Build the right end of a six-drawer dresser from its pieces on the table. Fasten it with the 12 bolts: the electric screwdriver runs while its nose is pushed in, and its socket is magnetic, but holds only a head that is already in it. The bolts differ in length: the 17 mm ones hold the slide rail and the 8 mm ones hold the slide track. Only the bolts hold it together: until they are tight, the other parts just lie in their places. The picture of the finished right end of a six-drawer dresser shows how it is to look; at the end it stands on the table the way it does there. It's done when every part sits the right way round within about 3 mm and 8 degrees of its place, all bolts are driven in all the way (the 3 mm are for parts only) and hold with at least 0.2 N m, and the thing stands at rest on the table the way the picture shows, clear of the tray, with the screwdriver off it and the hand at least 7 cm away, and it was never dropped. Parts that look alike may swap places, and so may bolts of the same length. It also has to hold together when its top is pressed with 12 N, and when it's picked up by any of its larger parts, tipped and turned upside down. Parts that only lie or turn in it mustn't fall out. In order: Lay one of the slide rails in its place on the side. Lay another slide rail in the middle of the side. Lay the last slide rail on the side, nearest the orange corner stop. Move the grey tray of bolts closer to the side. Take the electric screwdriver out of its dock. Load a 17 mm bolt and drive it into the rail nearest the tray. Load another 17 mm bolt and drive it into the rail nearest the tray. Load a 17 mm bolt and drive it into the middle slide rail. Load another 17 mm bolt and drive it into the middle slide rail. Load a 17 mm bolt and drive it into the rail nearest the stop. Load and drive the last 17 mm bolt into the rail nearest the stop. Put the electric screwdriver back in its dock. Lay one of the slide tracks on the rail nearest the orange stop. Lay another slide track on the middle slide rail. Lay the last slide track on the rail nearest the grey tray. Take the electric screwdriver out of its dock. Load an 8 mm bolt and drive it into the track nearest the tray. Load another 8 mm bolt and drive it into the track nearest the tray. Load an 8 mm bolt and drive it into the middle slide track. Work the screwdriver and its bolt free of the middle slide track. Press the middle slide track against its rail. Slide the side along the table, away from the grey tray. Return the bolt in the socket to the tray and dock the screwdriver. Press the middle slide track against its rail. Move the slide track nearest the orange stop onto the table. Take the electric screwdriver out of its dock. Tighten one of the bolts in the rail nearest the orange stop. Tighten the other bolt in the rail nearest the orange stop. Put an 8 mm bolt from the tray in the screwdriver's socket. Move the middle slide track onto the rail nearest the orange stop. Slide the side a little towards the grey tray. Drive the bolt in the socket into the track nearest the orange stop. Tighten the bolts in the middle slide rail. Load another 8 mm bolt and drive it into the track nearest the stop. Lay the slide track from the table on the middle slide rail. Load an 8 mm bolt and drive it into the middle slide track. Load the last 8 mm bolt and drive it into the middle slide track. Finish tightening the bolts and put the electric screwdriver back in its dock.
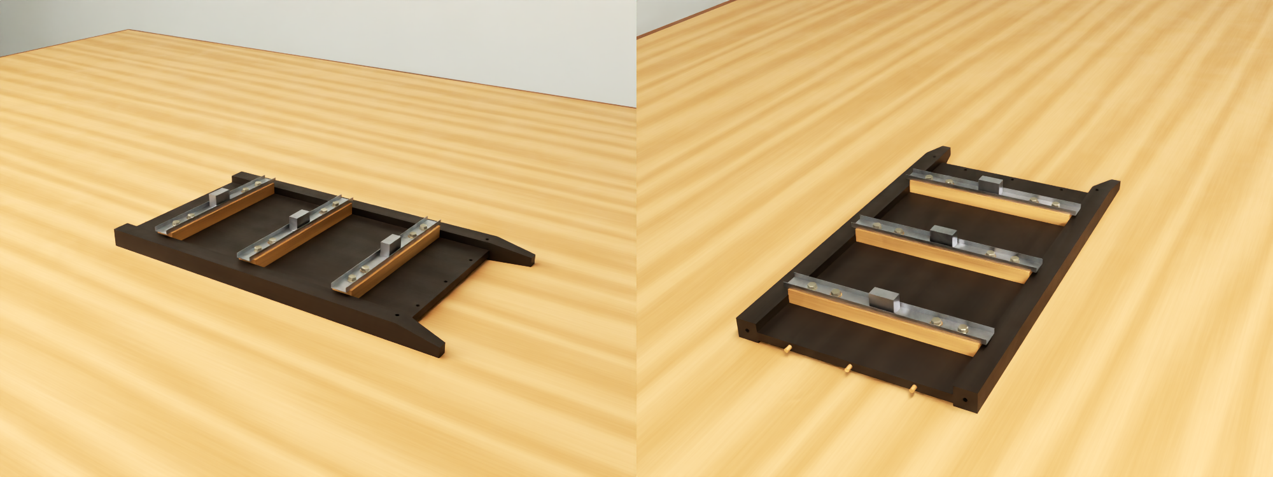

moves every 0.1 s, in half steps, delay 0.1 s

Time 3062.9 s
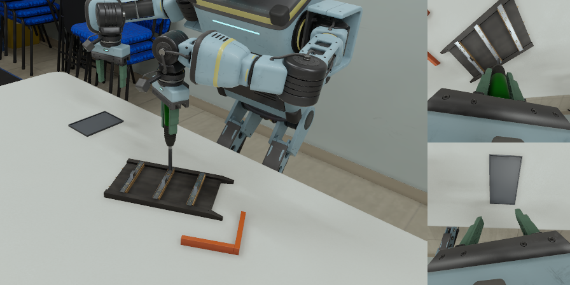C530 R426643581500600500408500540070e407607653 L478638503501600500448500585031e551589480

hold
hold
hold
L500508500
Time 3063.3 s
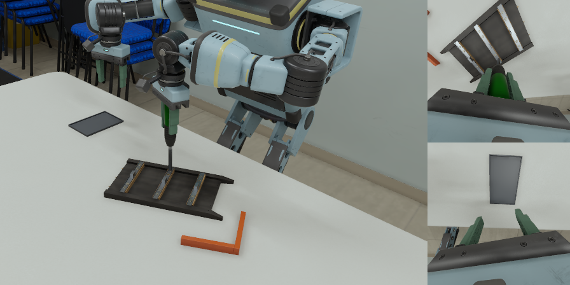C530 R426643581500600500408500540070e407607653 L478639503500600500448500585031e551589479

hold
hold
hold
hold
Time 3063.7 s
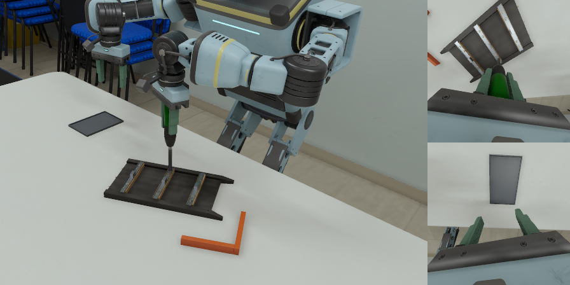C530 R426643581500600500408500540070e407607653 L478639503501600500448500585031e551589479

hold
hold
hold
L500508500
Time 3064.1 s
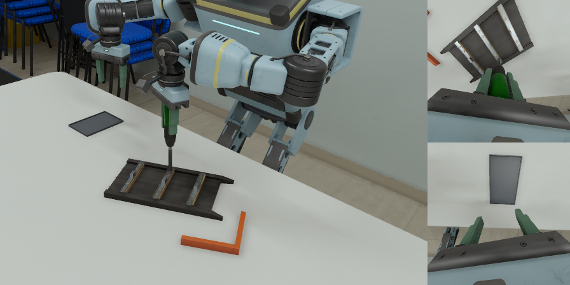C530 R426643581500600500408500540070e407607653 L478639503501600500448500585031e551589479

hold
hold
L498508501
hold
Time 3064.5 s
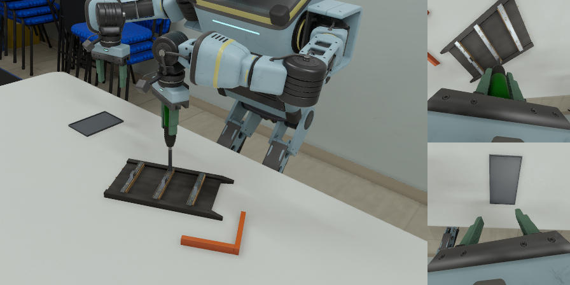C530 R426643581500600500408500540070e407607653 L478639503501600500448501585031e551589480

hold
hold
hold
hold
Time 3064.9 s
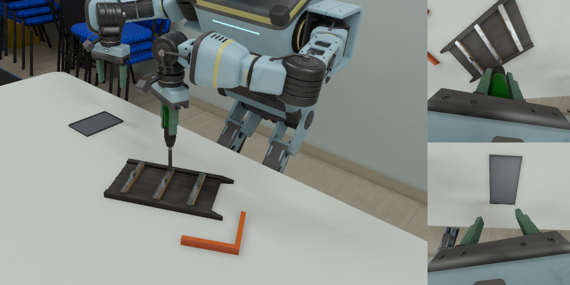C530 R426643581500600500408500540070e407607653 L478639503501600500447501585031e550589480

hold
L500504500
L499502498
L499500498
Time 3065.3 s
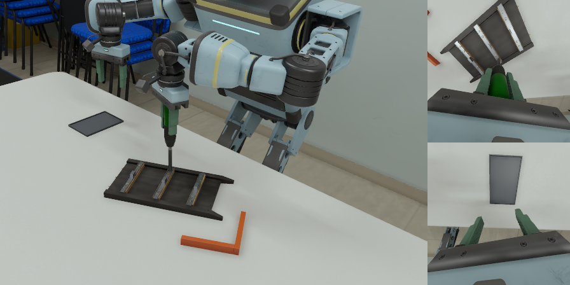C530 R426643581500600500408500540070e407607653 L478639503501600500448501585031e550589480

L499498498
L500498500
hold
hold
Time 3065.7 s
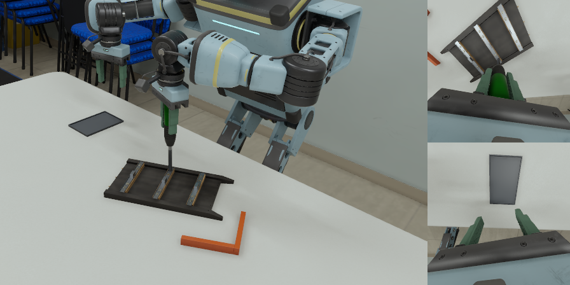C530 R426643581501600500408500540070e407607653 L478638503501600500448501585031e551589480

hold
hold
hold
hold
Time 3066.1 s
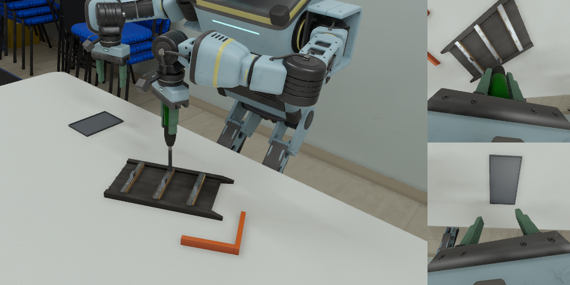C530 R426643581500600500408500540070e407607653 L478638503501600500448501585031e551589480

hold
hold
hold
hold
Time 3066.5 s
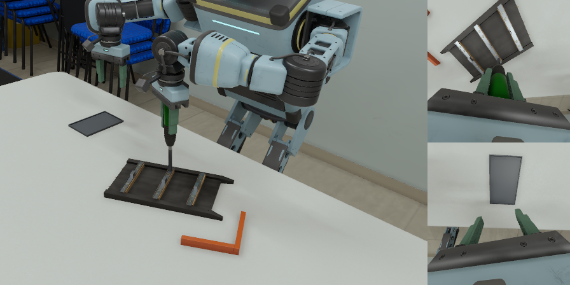C530 R426643581500600500408500540070e407607653 L478638503501600500448500585031e551589480

hold
hold
hold
hold
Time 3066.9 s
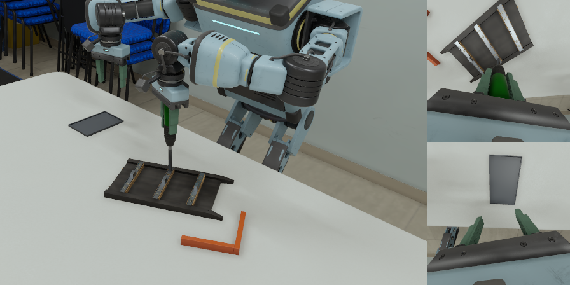C530 R426643581500600500408500540070e407607653 L478638503501600500448500585031e551589480

hold
hold
hold
hold
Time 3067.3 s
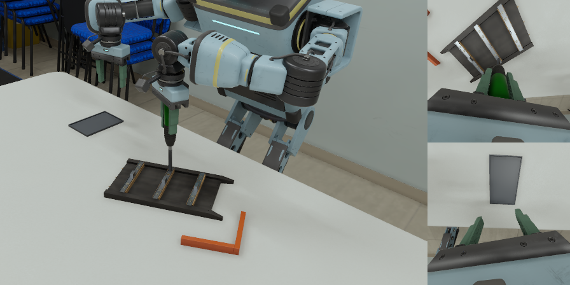C530 R426643581500600500408500540070e407607653 L478638503501600500448500585031e551589480

hold
hold
hold
hold
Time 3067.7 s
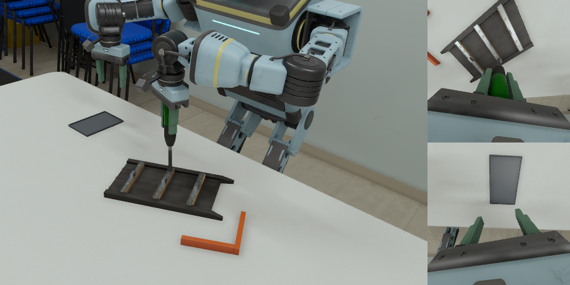C530 R426643581500600500408500540070e407607653 L478638503501600500448500585031e551589480

hold
hold
hold
hold
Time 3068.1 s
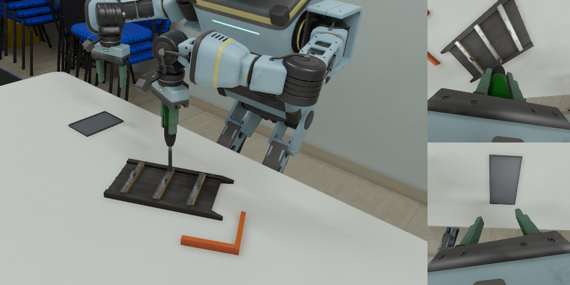C530 R426643581500600500408500540070e407607653 L478638503501600500448501585031e551589480

hold
hold
hold
hold
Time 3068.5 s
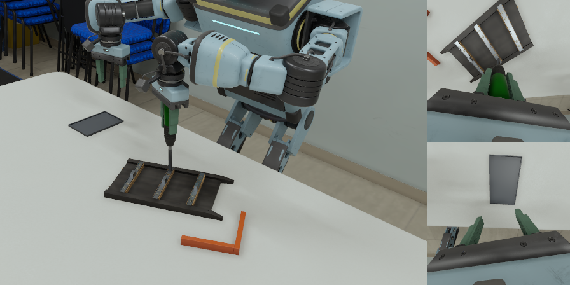C530 R426643581500600500408500540070e407607653 L478638503501600500448501585031e551589480

hold
hold
hold
hold
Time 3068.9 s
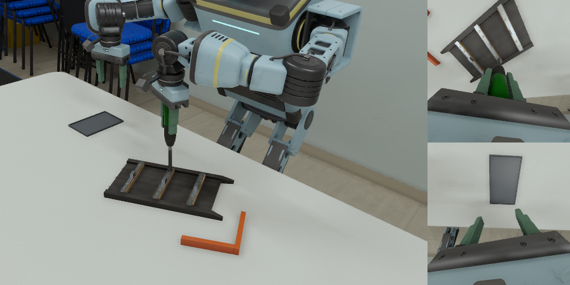C530 R426643581500600500408500540070e407607653 L478638503501600500448501585031e551589480

hold
hold
hold
hold
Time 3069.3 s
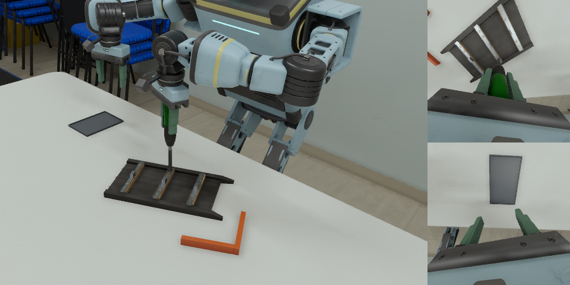C530 R426643581500600500408500540070e407607653 L478638503501600500448501585031e551589480

hold
hold
hold
hold
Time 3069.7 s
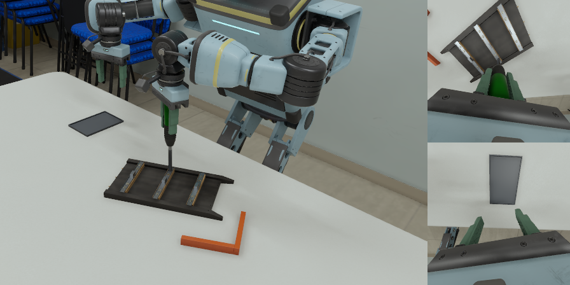C530 R426643581500600500408500540070e407607653 L478638503501600500448501585031e551589480

hold
hold
hold
hold
